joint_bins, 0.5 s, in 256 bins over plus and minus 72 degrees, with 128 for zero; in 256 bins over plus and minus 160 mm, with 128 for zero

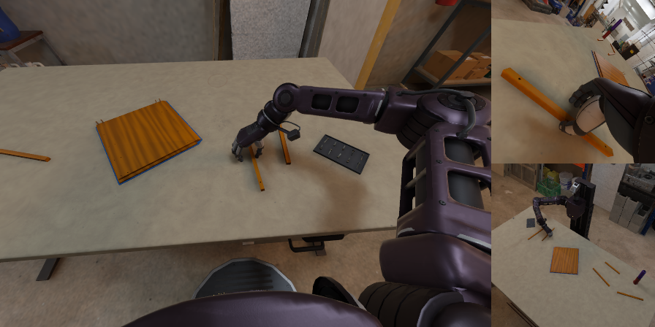R joints 97 41 -103 101 121 -54 -49, 453 -42 14, 0 0 -100, -12 99 0, 37, tips 13 14 105, 18 64 105, 3 63 105, -10 64 102, -23 66 92. Torso joints 456. Base. Head -4 53. Camera 125 -7 409, 61 -5 -79, -8 -100 0

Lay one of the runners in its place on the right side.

127 131 129 127 129 125 125 48 129 140 126 128 121 127 128 123 127 128 124 128 128 125 128 128 128 128 128 128 128
